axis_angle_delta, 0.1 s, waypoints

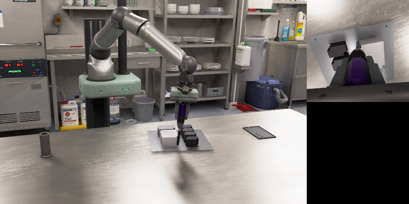R 595 246 153, -8 -4 -100, -31 -95 7, 31. Base. Camera 1755 -285 595, -90 31 -29, 32 95 2

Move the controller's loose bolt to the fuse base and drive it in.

position: 0.0 -0.1 1.0; rotation: -0.05 -0.09 -0.99 5.3; gripper: 2.1
base: 0.0 0.0 0.0
